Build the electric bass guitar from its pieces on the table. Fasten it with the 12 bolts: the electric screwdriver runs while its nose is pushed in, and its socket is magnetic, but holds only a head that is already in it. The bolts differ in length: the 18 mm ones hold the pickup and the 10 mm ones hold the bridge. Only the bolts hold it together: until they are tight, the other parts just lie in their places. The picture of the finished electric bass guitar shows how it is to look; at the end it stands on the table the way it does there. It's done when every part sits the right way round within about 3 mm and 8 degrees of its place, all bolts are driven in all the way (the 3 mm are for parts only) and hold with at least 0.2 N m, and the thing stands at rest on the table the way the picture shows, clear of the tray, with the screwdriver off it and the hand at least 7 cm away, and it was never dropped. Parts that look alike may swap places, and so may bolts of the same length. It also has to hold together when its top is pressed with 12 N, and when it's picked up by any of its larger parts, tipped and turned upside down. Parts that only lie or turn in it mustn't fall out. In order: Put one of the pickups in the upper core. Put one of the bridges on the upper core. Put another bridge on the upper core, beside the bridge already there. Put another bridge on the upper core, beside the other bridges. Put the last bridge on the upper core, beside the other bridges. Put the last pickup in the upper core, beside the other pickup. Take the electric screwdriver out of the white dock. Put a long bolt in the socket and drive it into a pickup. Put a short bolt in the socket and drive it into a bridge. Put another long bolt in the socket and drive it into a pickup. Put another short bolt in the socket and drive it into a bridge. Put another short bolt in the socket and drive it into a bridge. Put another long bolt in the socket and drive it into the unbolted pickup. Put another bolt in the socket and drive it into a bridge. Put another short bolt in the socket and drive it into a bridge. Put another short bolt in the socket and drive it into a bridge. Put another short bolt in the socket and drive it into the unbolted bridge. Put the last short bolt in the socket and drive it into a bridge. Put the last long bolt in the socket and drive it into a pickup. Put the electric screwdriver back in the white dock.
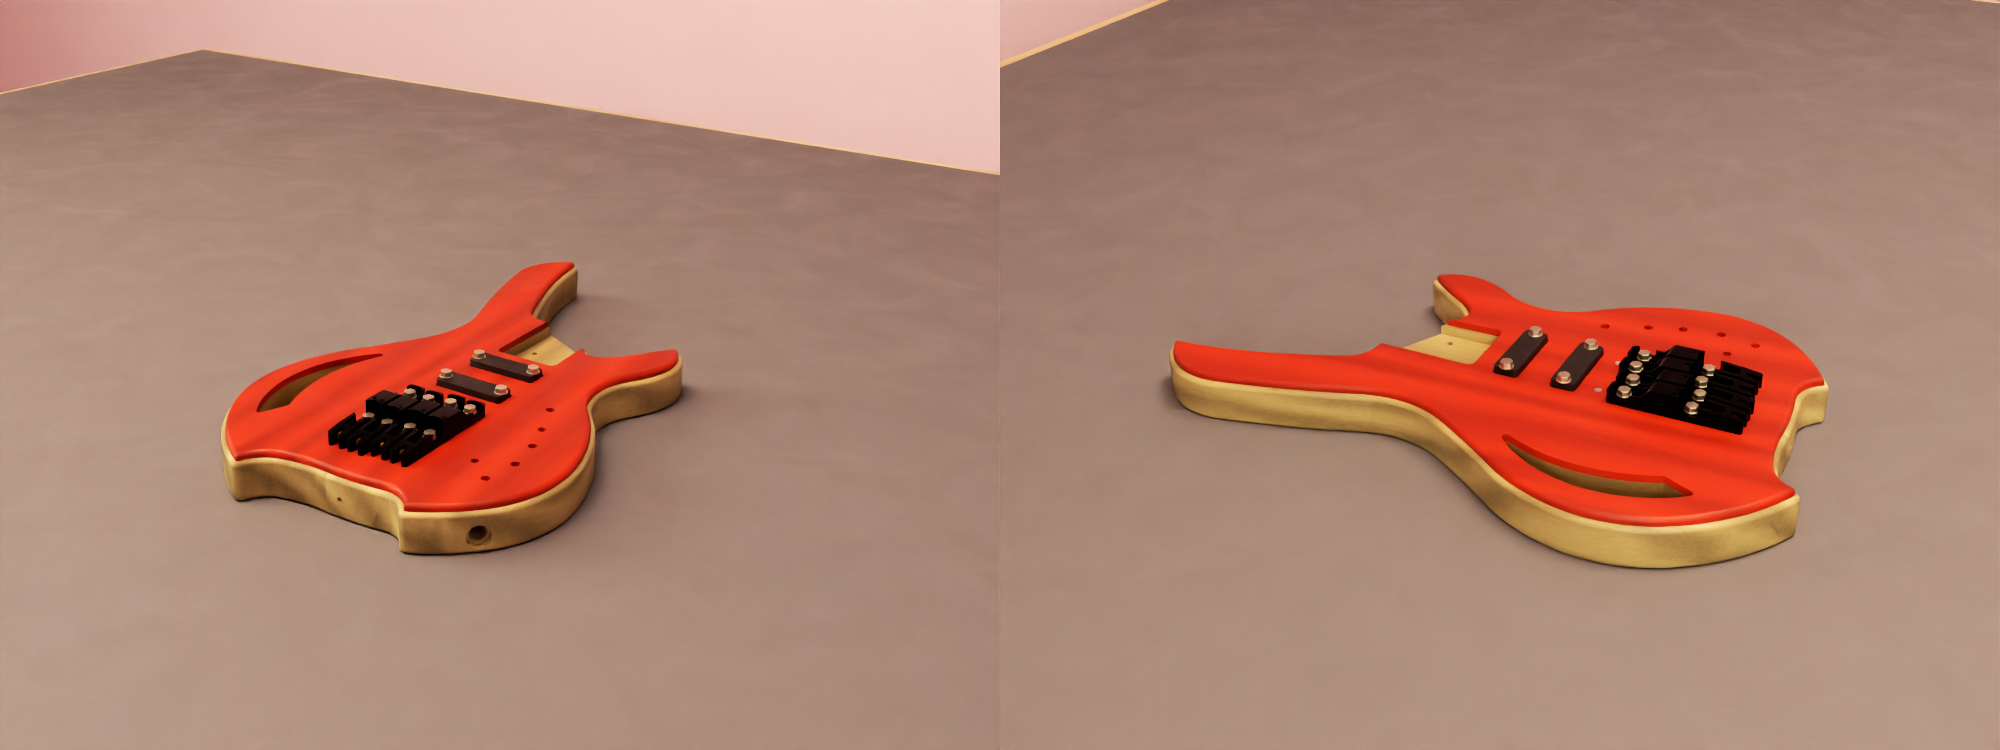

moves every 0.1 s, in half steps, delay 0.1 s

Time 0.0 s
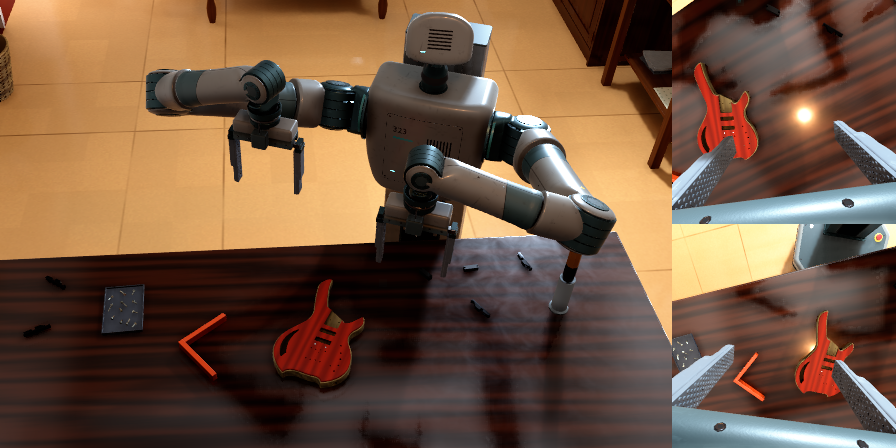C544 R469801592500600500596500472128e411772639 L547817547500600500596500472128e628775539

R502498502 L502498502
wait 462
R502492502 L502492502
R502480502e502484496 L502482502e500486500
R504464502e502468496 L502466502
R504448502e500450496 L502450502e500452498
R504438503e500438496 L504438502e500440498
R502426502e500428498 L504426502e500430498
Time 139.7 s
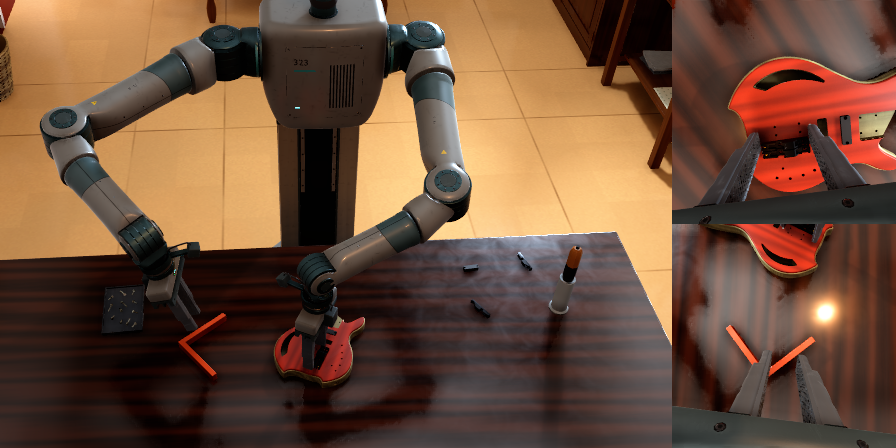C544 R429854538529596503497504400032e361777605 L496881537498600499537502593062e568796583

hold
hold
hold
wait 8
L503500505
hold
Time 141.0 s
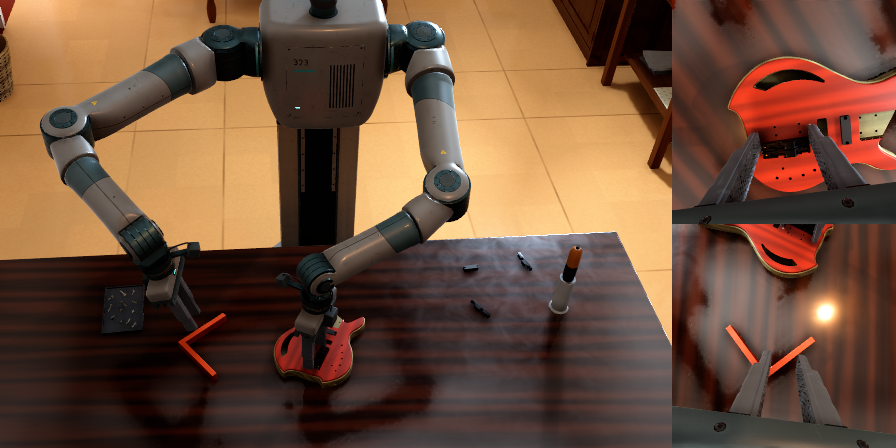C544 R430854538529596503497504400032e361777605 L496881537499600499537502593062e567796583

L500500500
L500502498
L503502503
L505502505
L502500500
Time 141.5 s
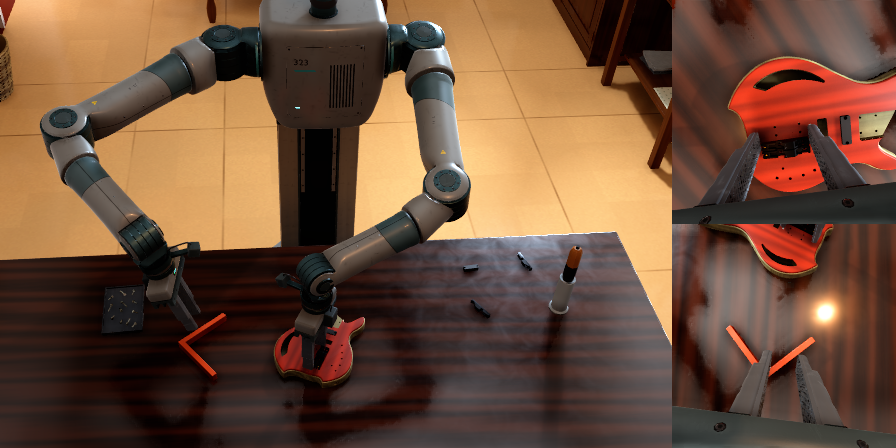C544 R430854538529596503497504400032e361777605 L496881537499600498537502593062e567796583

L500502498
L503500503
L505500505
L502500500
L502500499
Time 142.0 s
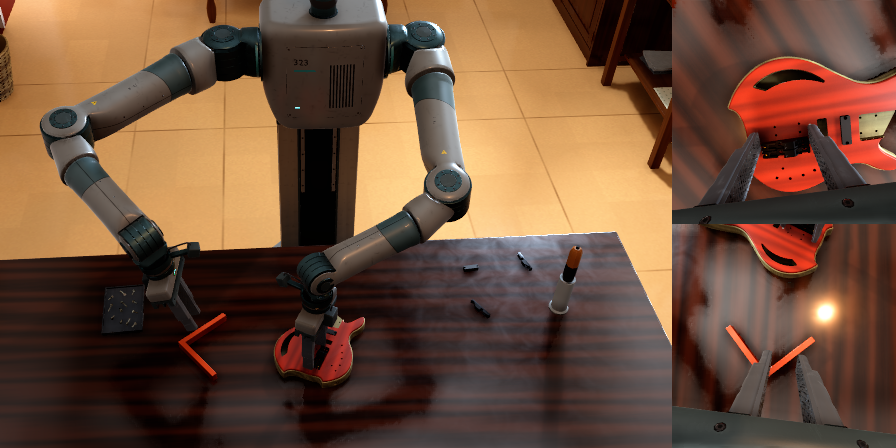C544 R430854538529596503497504400032e361777605 L496881537498600498537502593062e568796583

L503500503
L505500503
L502500499
L501500496
L500500498
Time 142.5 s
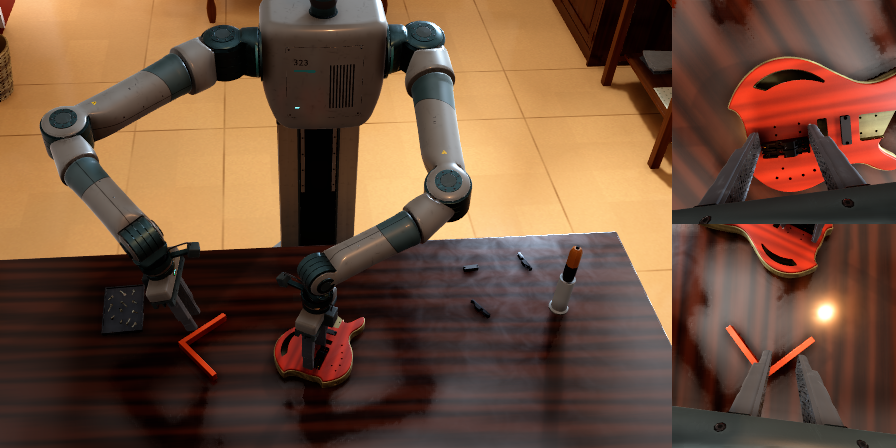C544 R430854538529596503497504400032e361777605 L496881537499600499537501593062e567796583

L502498500
hold
hold
hold
hold
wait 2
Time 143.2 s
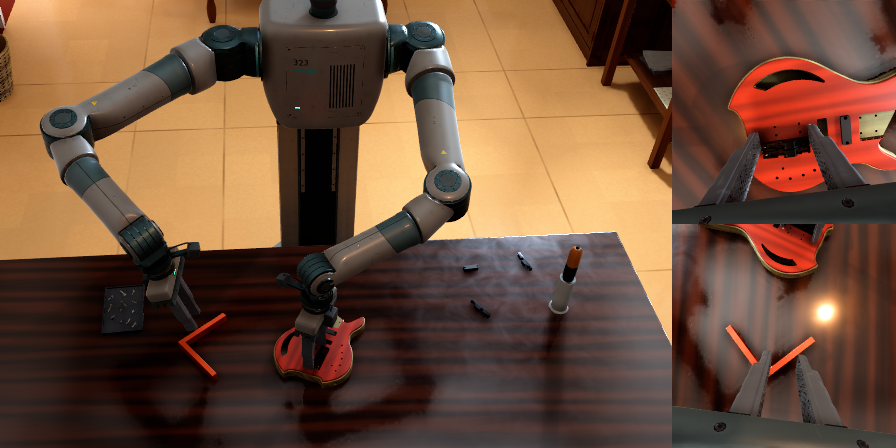C544 R430854538529596503497504400032e361777605 L496881537499600499537502593062e567796583

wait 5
L503500503
L504500507
L503500505
L499500498
L500500498
L504500501
L503498503
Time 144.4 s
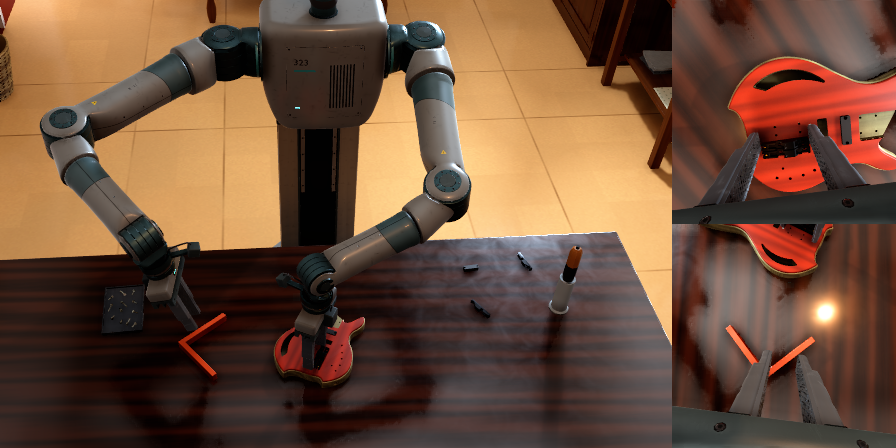C544 R430854538529596503497504400032e361777605 L496881537499600499537501593062e567796583

L500498502
L498498500
L505500497
L504500499
L503500505
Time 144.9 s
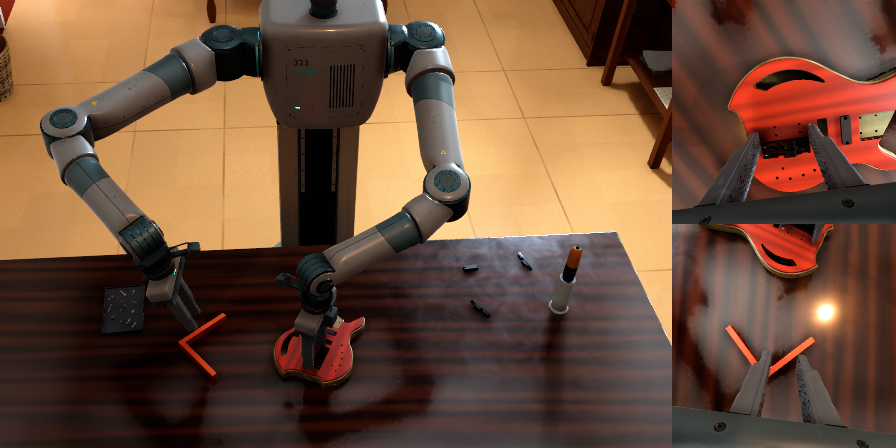C544 R430854538529596503497504400032e361777605 L496881537499600499537501593062e567796583

L501500504
L502500499
hold
L505500505
L506500508
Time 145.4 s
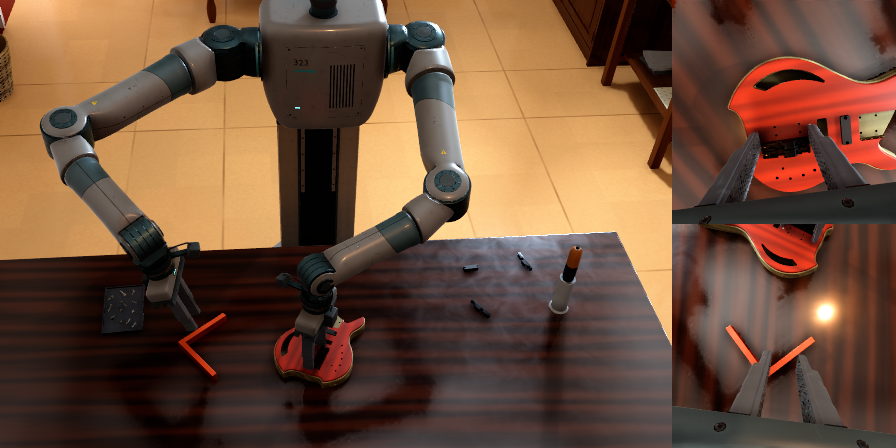C544 R430854538529596503497504400032e361777605 L496881537499600499537501593062e567796583

L505500505
L503500503
hold
hold
hold
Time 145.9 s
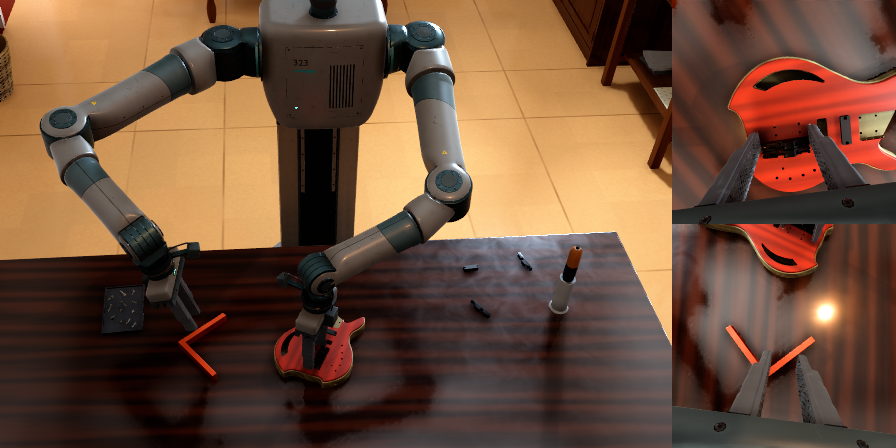C544 R430854538529596503497504400032e361777605 L496881537498600498537502593062e568796583

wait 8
L501498502502500499500
hold
L501496502505500497500
L500498502
L500500502
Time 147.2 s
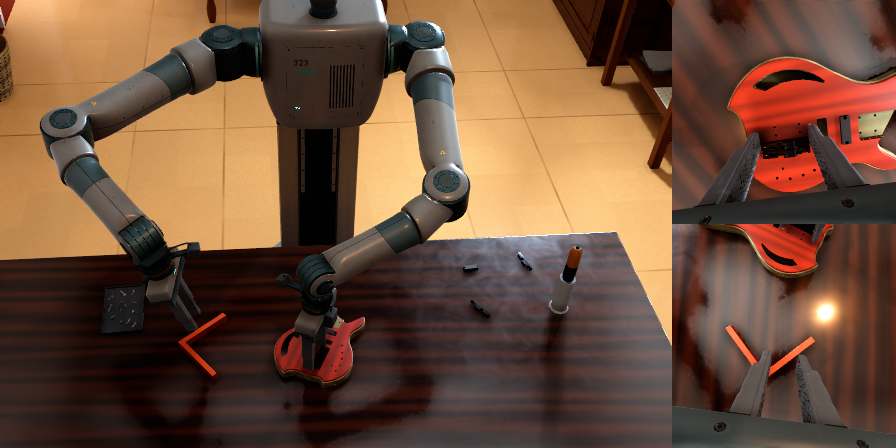C544 R430854538529596503497504400032e361777605 L496881537500600501537499593062e566796583

hold
hold
L501500502
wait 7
L503500503
L510500502
L507500504
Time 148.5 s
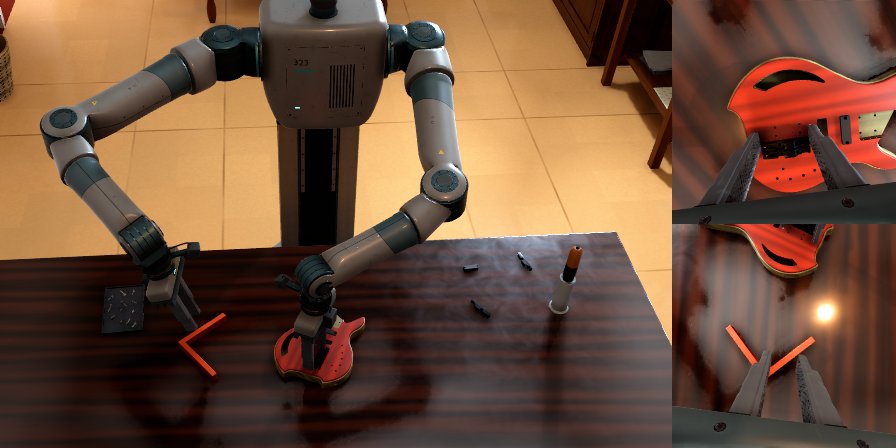C544 R430854538529596503497504400032e361777605 L496882537500600501537500593062e566796583

L501500504
L500500502
L503500497
L504500499
L502500507
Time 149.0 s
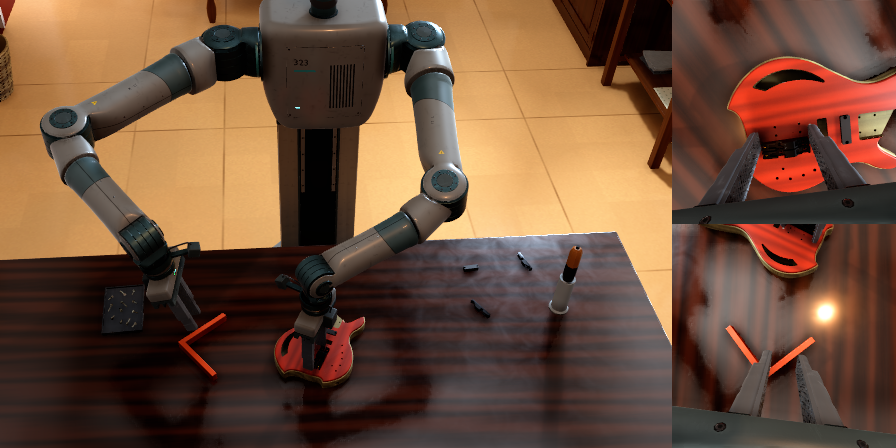C544 R430854538529596503497504400032e361777605 L496882536500600501537499593062e566796583

L501500504
L500500498
L502500499
L504500507
L502500507
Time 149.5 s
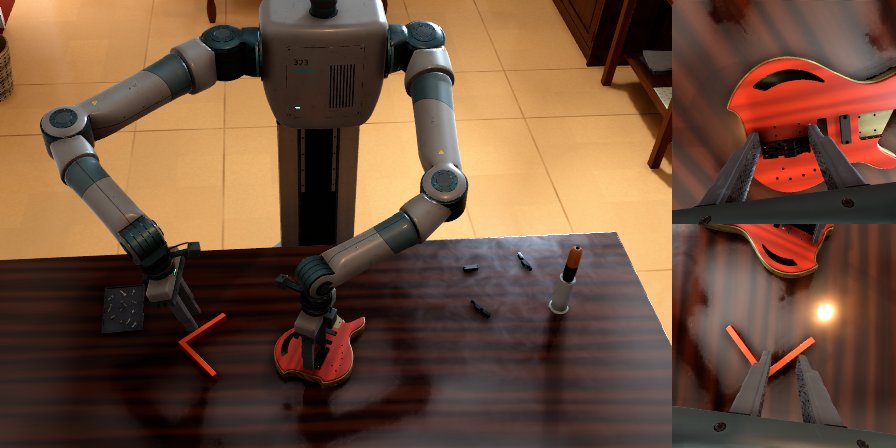C544 R430854538529596503497504400032e361777605 L496882537500600501537499593062e566796583

L498500501
L500500500
L506500501
hold
L503500503
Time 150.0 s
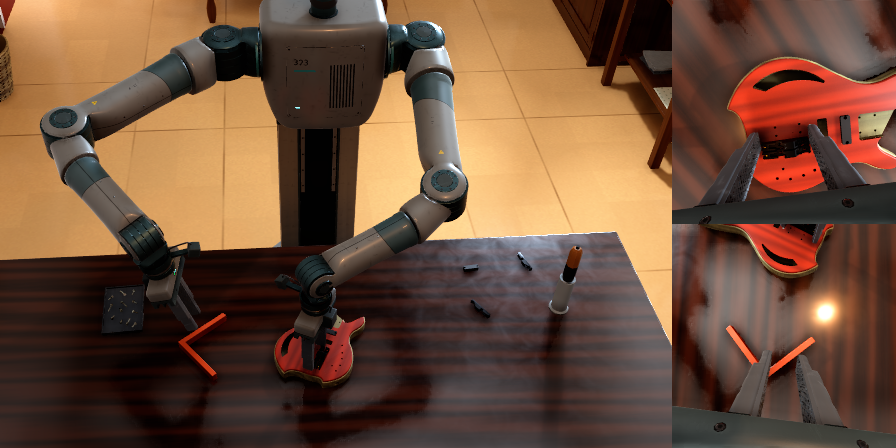C544 R430854538529596503497504400032e361777605 L496882537499600501537500593062e566796583

hold
L501500502
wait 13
L502500507
hold
L500500502
L498500500
L501500504
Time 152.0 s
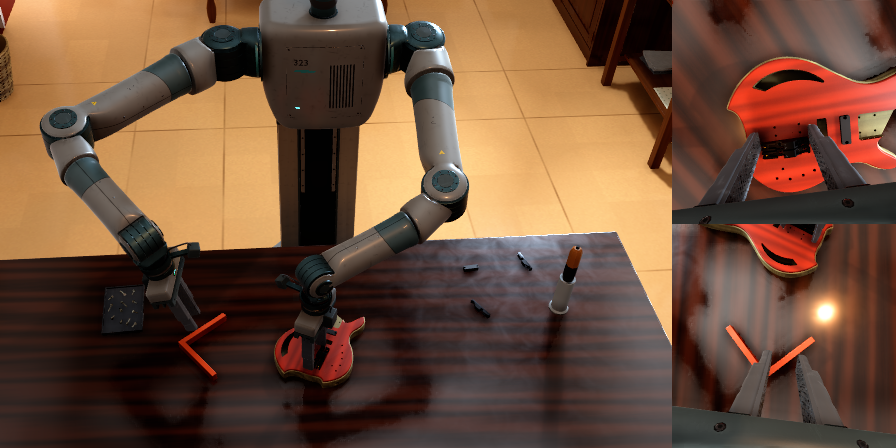C544 R430854538529596503497504400032e361777605 L496882537500600501537499593062e566796583

L502498507
L502498500
L500498498
L503498503
L505498505
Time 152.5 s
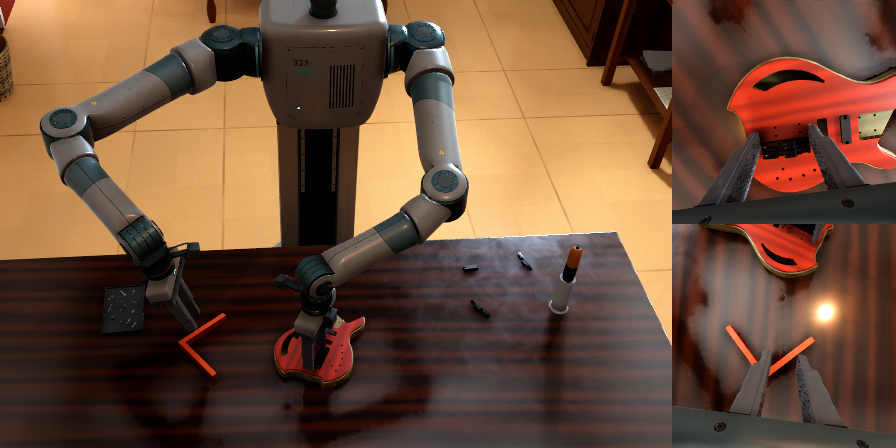C544 R430854538529596503497504400032e361777605 L496882536500600501537499593062e565796583

L502498500
L502498499
L505498503
hold
L504498499
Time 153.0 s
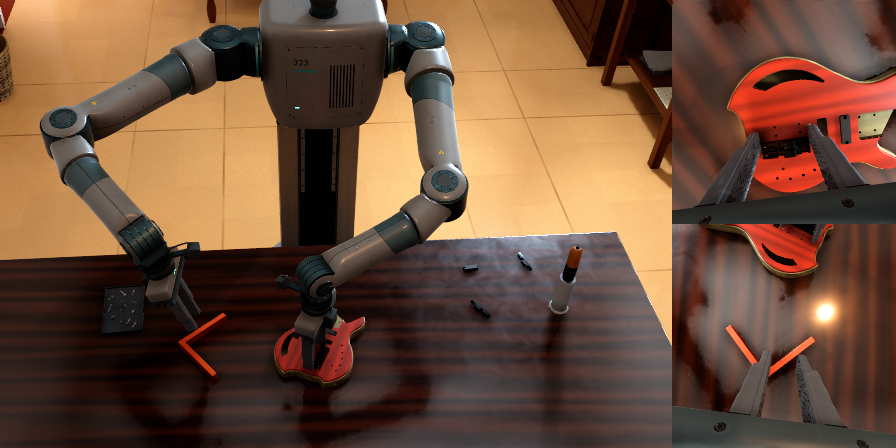C544 R430854538529596503497504400032e361777605 L496882537500600501537499593062e566796583

L503498497
L502498500
L501498502
hold
hold
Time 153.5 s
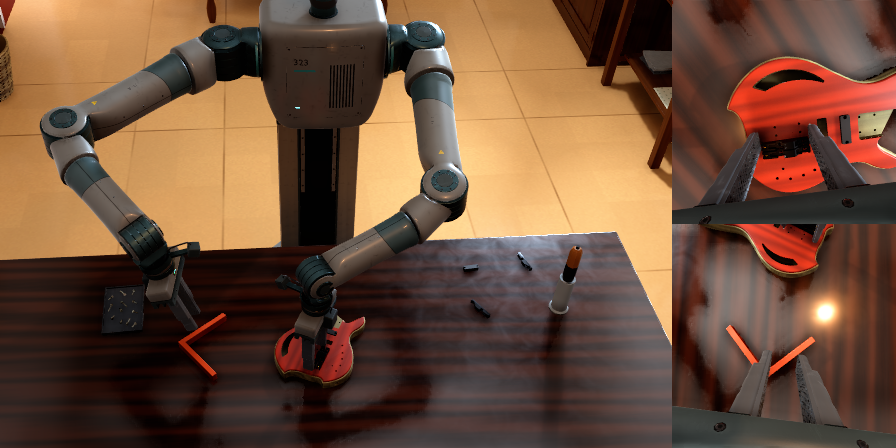C544 R430854538529596503497504400032e361777605 L496882536500600501537499593062e566796583

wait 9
L502498507
L504498509
L501500504
L499500498
L500500498
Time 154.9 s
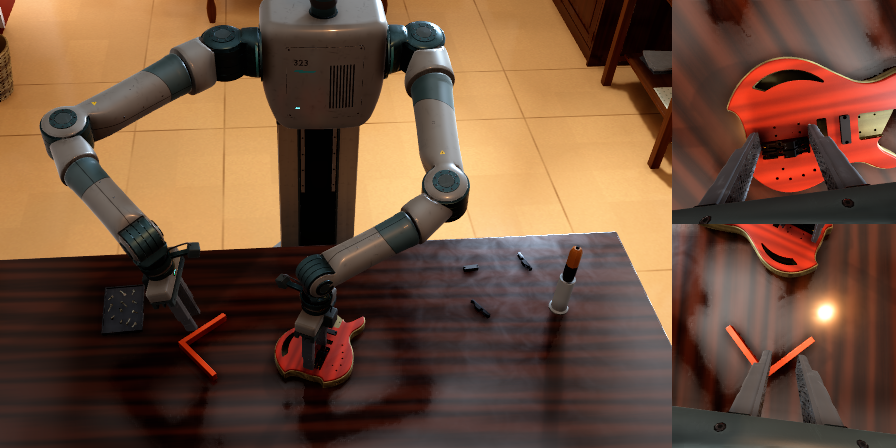C544 R430854538529596503497504400032e361777605 L496882537500600501537500593062e566796583

L506500501
L504500501
L498500500
L500500498
L505500497
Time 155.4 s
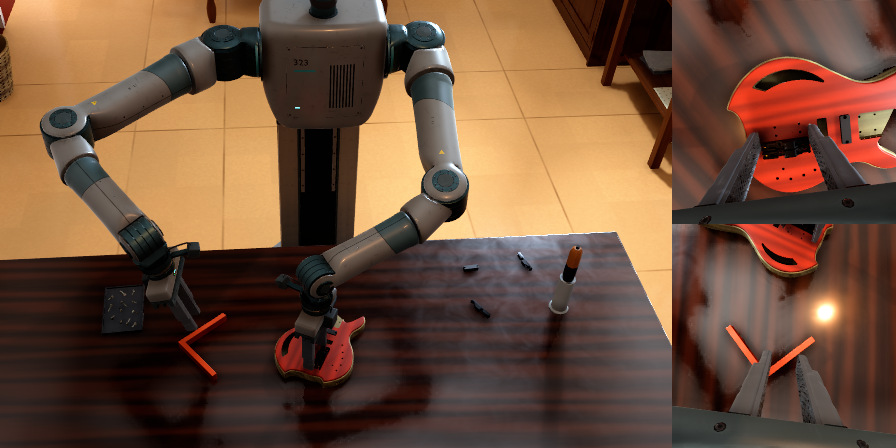C544 R430854538529596503497504400032e361777605 L496882537500600501537499593062e565796583

L504500501
L501500504
L500500500
L501500496
L502500500
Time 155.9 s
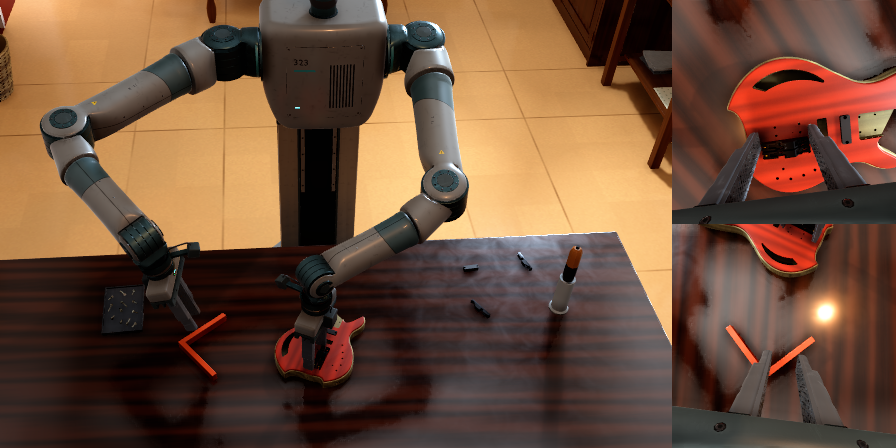C544 R430854538529596503497504400032e361777605 L496882537500600501537499593062e565796583

L504500507
L503502505
L501502502
L502502500
hold
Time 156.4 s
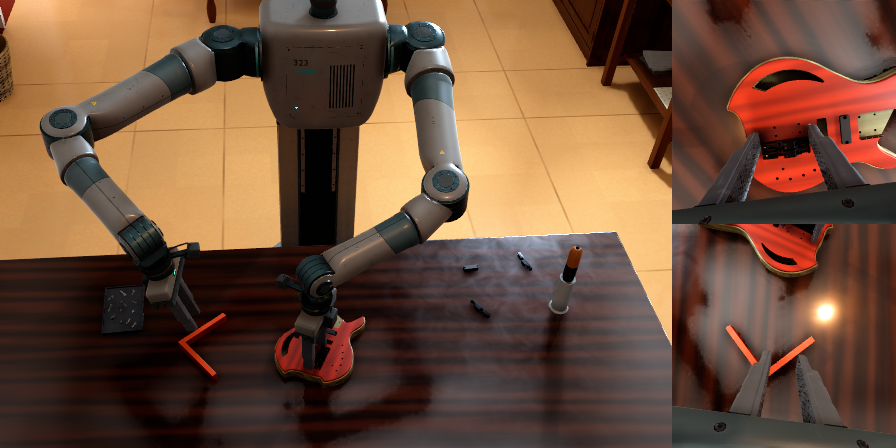C544 R430854538529596503497504400032e361777605 L496882537500600501537499593062e566796583

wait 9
L501500502
L501498502498498501500
L501496502
L500496502
hold
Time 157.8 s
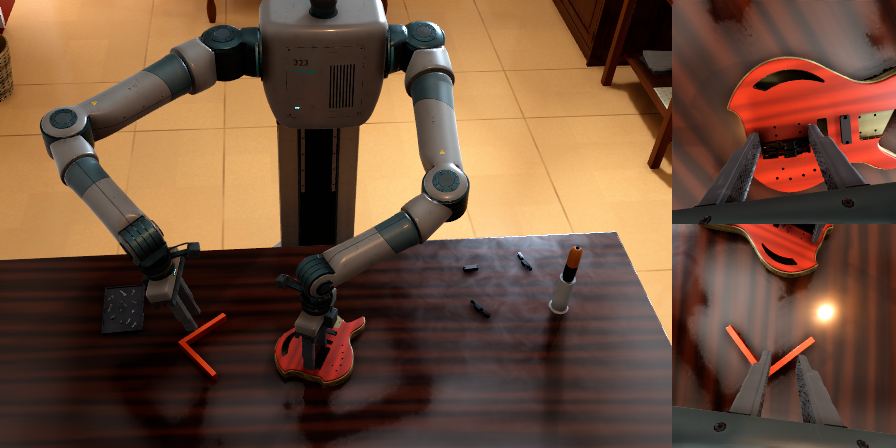C544 R430854538529596503497504400032e361777605 L496882537499600500536500593062e567796583

L501498502
L501500502
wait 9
L503500503
L510500502
L505500503
L499500504
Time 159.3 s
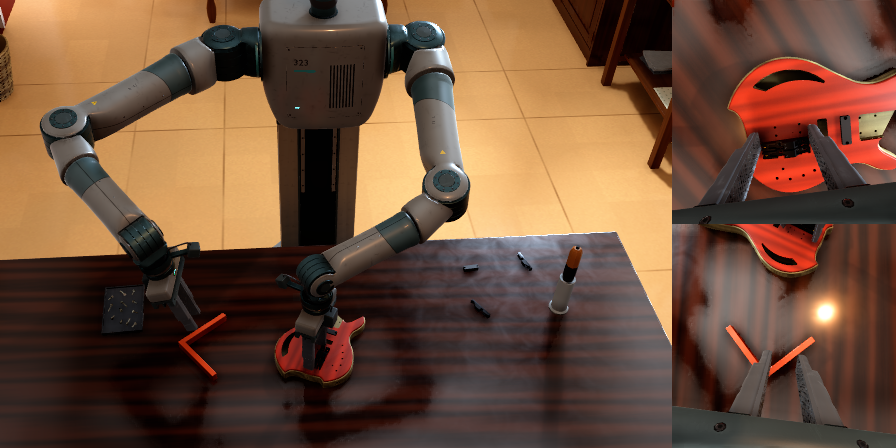C544 R429854538529596503497504400032e361777605 L496882537499600500536501593062e567796583

L502500500
L505500497
L506498501
L504500507
L501500502
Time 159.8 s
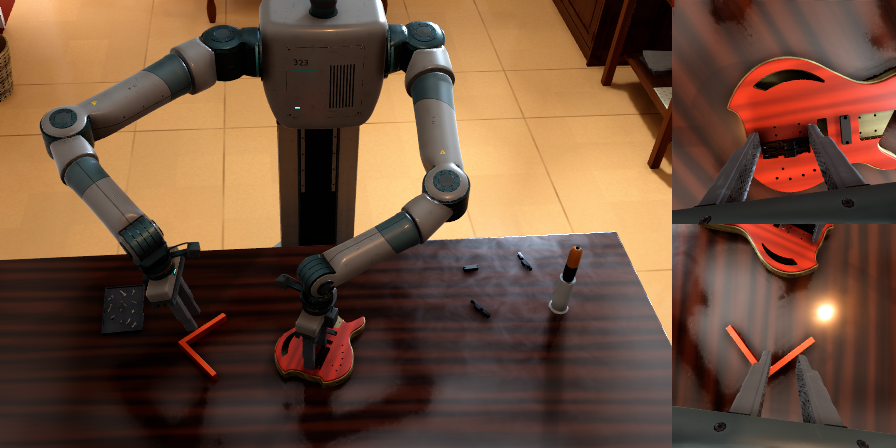C544 R429854538529596503497504400032e361777605 L496882537499600500536500593062e567796583

L501500496
L504500499
L507500506
L505500503
L500500500
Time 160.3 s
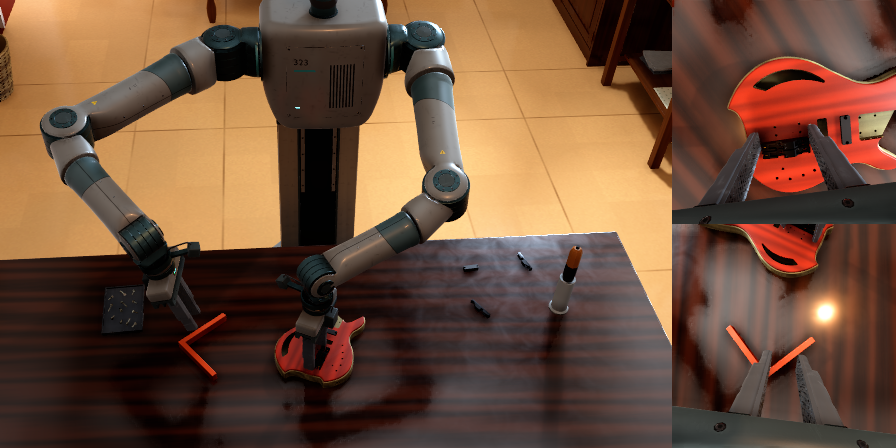C544 R429854538529596503497504400032e361777605 L496882537499600500536501593062e567796583

L502500499
L508500500
L508500502
L504498501
hold
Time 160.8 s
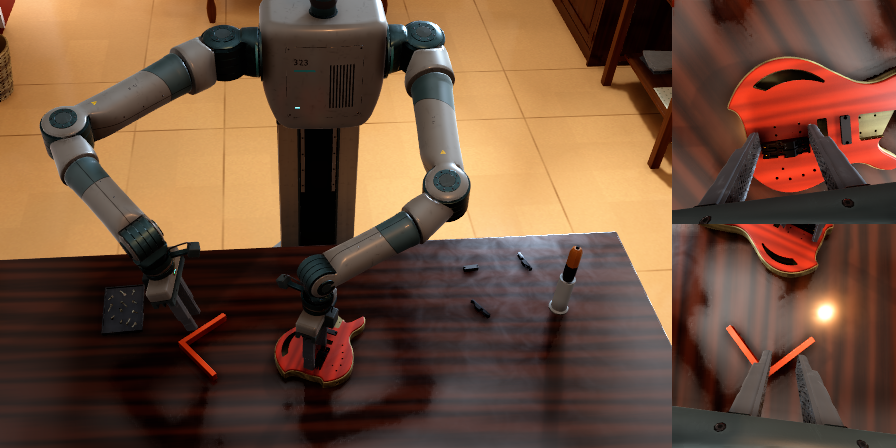C544 R429854538529596503497504400032e361777605 L496882537499600500536500593062e567796583

hold
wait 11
L503500505
L502500507
L501500502
L500500498
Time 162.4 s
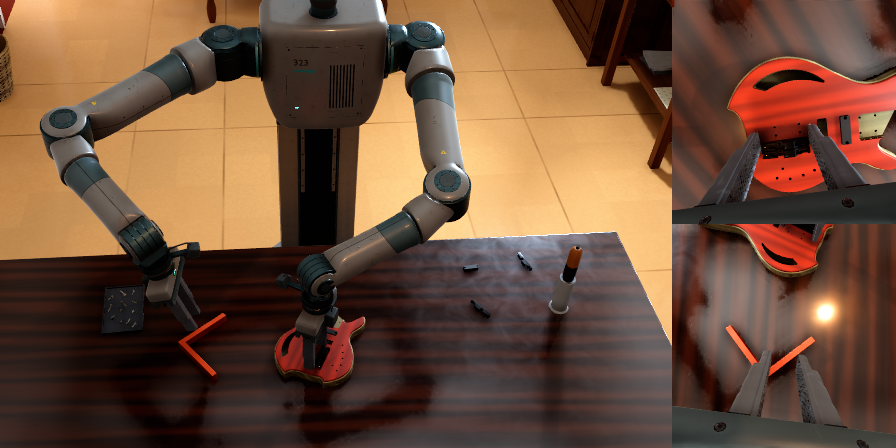C544 R430854538529596503497504400032e361777605 L496882537499600499536501593062e567796583

L502500500
L504498507
L503498503
L500498498
L502498500
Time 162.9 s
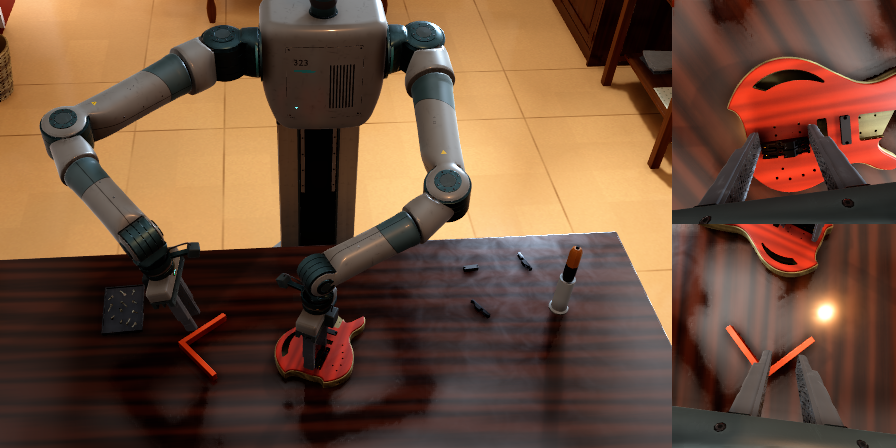C544 R430854538529596503497504400032e361777605 L496882537499600500536501593062e567796583

L505498505
L503498503
L501500496
L504500501
L505500505
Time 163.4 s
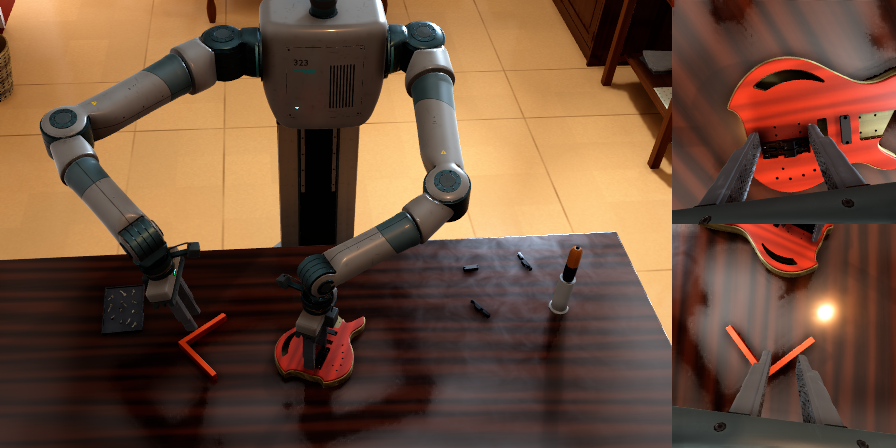C544 R430854538529596503497504400032e361777605 L496882537499600500536500593062e566796583

L503500503
L501500496
L500500498
L502500500
L501500502
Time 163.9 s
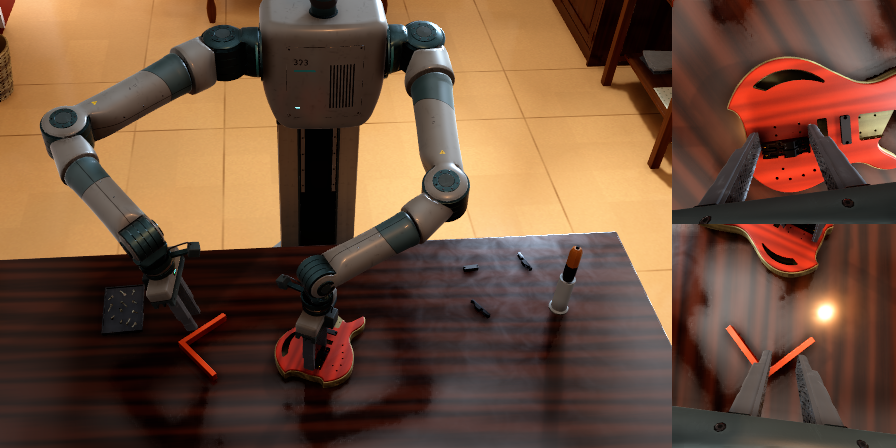C544 R430854538529596503497504400032e361777605 L496882536499600500536500593062e566796583

hold
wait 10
L503500503
L504500507
L504500509
L501500504
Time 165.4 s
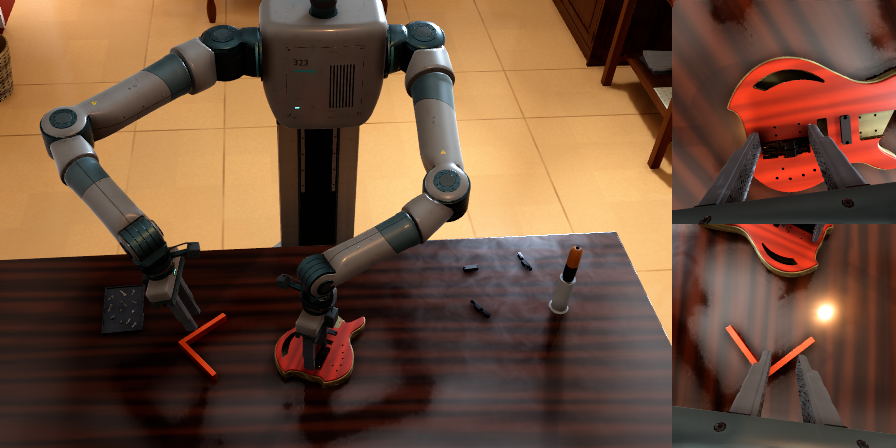C544 R429854538529596503497504400032e361777605 L497882537499600499536501593062e567796583

L499500498
L502500500
L505500503
L503500505
L498500501
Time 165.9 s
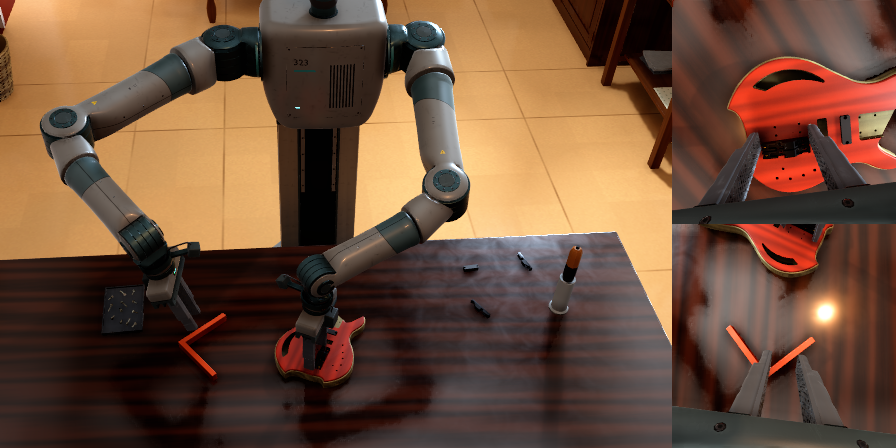C544 R429854538529596503497504400032e361777605 L497882537499600500536501593062e567796583

L502500500
L506500500
L503500503
L500500506
L501500502
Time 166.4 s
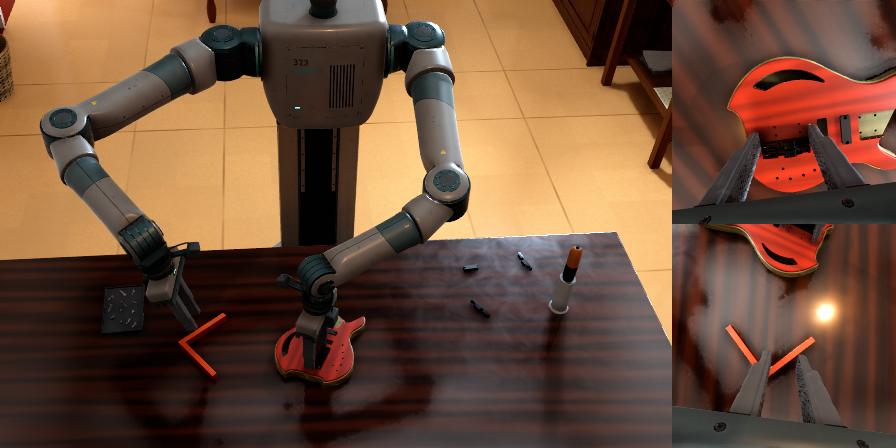C544 R429854538529596503497504400032e361777605 L497882537499600500536500593062e567796583

L502500499
L504500501
L504500507
L505500505
L503500503
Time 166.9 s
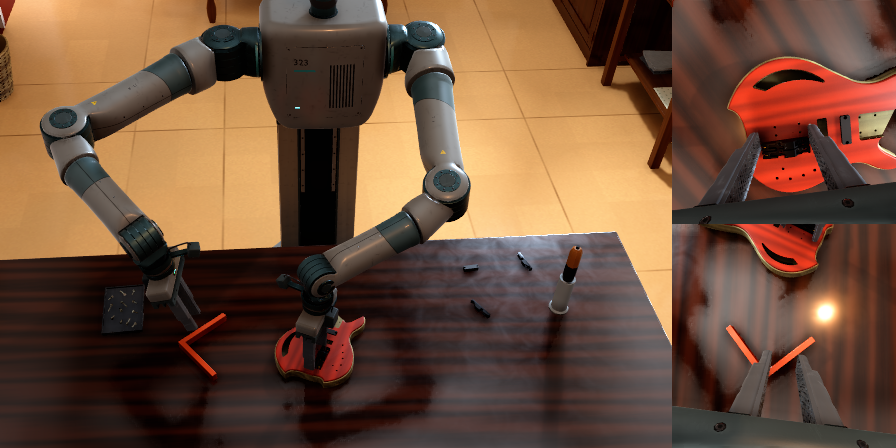C544 R430854538529596503497504400032e361777605 L497882537499600500536501593062e567796583

hold
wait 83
L503498503
hold
L505498505
hold
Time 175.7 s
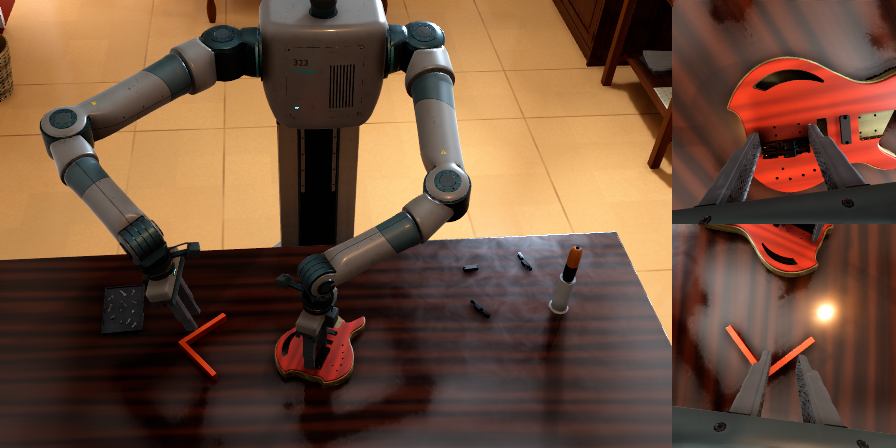C544 R430854538529596503497504400032e361777605 L497882537499600500536501593062e567796583

hold
hold
hold
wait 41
L503498503500500500514
L503498503500500500508
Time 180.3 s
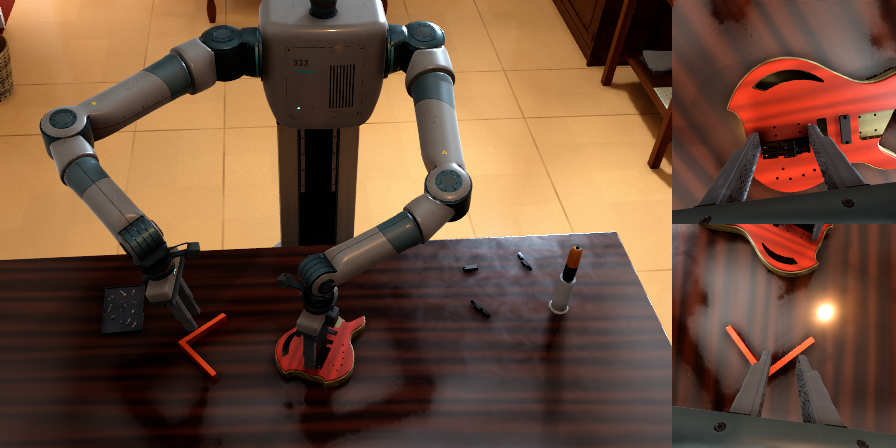C544 R430854538529596503497504400032e361777605 L497882537499600499536501593063e568796583

hold
hold
hold
hold
hold
L505482503
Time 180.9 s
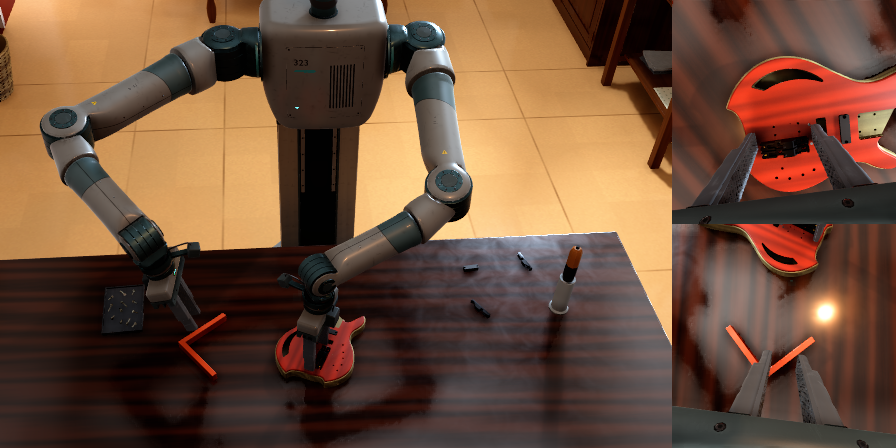C544 R430854538529596503497504400032e361777605 L497882537499600500536501593070e568796583

L509456506500502500500
L533440516500508500500
L567442529500514500460
L602458544500518500460
L621472553500518500460
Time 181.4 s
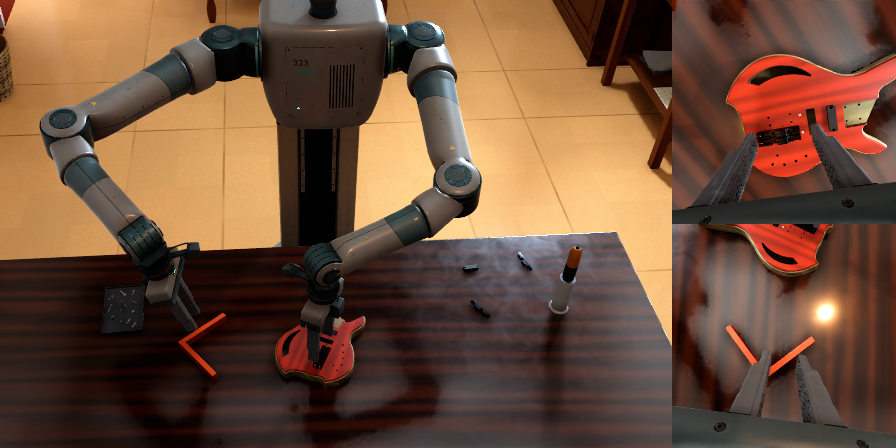C544 R429854538529596503497504400032e361777605 L503873540499600499541501591070e580790584

L630486557500520500500
L632494558502520499500
L634498556502520499471
L634500556502520499500
L636500557502520499500
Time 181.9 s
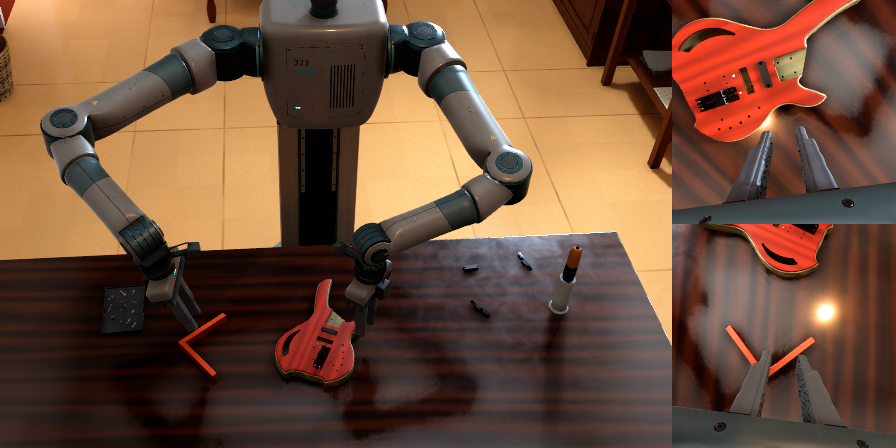C544 R430854538529596503497504400032e361777605 L530871551499600499553502585027e607787593

L636502557502520499500
L636502559502520499500
L633504560502520499500
L632504560502520500500
L630504557500520500500e593484589
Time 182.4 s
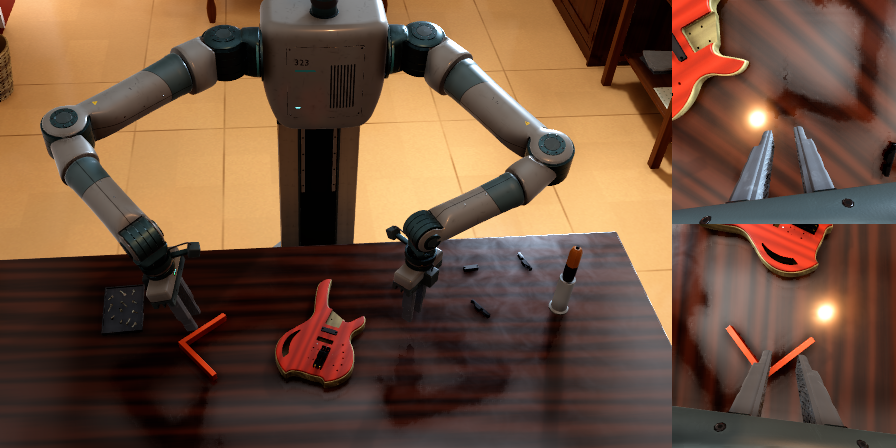C544 R430854538529596503497504400032e361777605 L558871562499600499565501576027e631785609

L632502558500520500500
L632502558500520498500
L632508558502520499500
L626518556502520499500
L604532546500516498500
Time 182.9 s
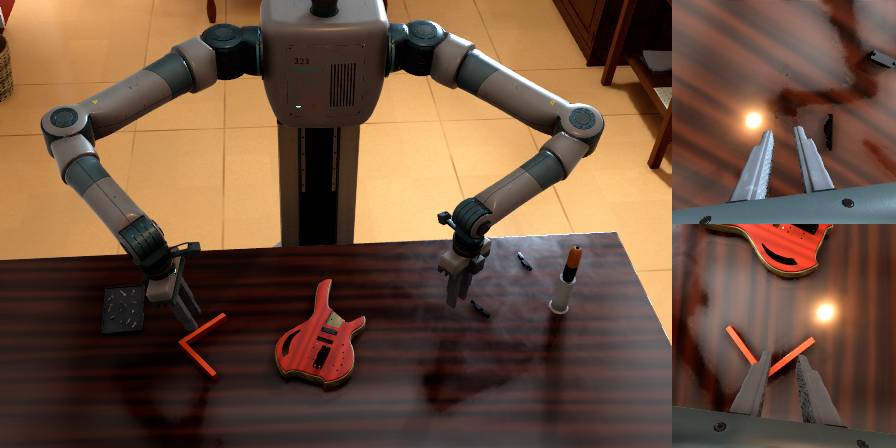C544 R430854538529596503497504400032e361776605 L586873574499600499576501566027e649782631

L572546532500512500500
L539542518
L517528508
L503510503500502498500
hold
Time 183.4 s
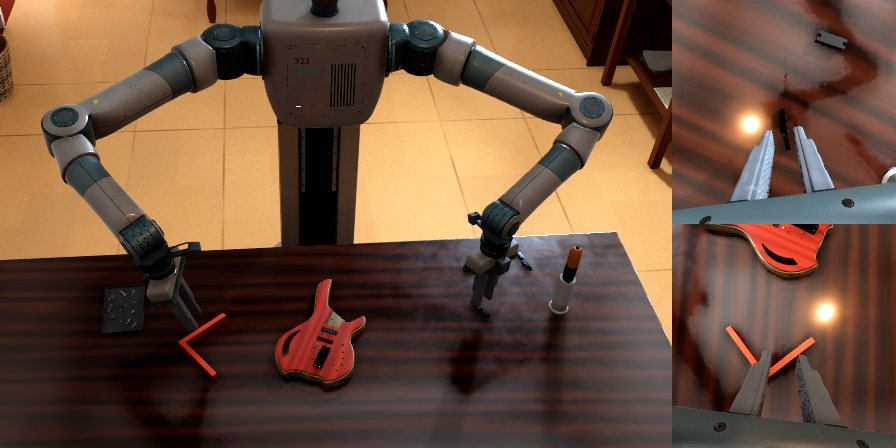C544 R430854538529596503497504400032e361776605 L598880579499600500580501560027e653784638

hold
hold
hold
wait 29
L500502502
L500516502500498500500
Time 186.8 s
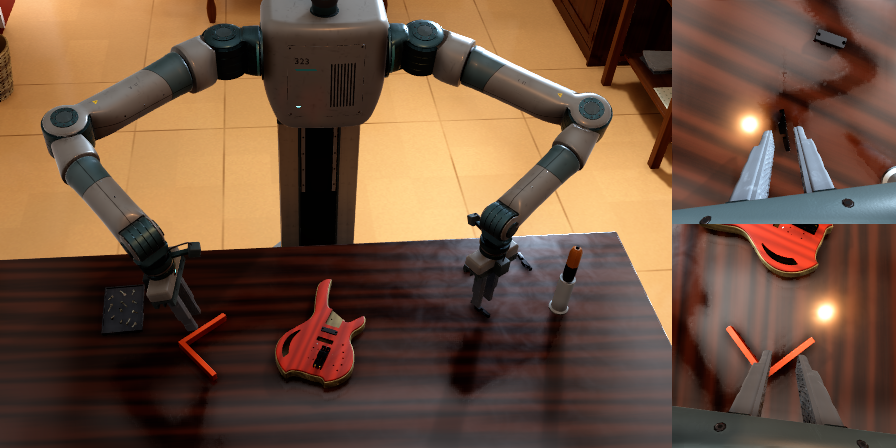C544 R430854538529596503497504400032e361776605 L598880579500600500580500560027e653784638

L498528501
L498536501
L500532502
L501524502
L501514504
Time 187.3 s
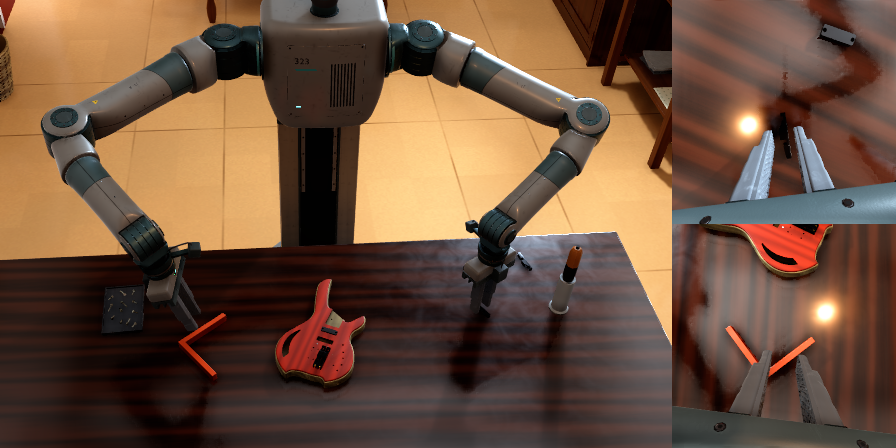C544 R430854538529596503497504400032e361776605 L598887579500600500580500561027e652787637

hold
hold
hold
L500500500498498500473
hold
L500498502
